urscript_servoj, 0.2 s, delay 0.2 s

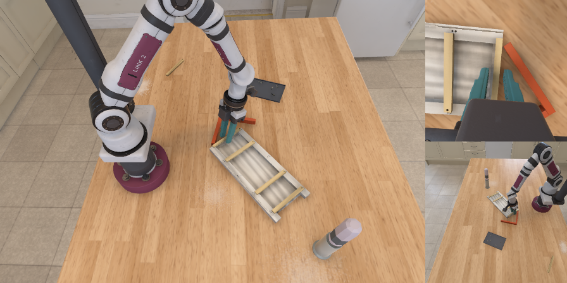R joints -25 37 120 -17 42 160, 267 109 789, -18 -15 -97, -62 78 0, 21. Camera 282 -392 1489, -7 57 -82, 100 3 -6
servoj([-0.4389, 0.6487, 2.0860, -0.2900, 0.7385, 2.7983])
rq_move(188)

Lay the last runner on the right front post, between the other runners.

servoj([-0.4466, 0.5987, 2.0856, -0.3022, 0.8007, 2.7633])
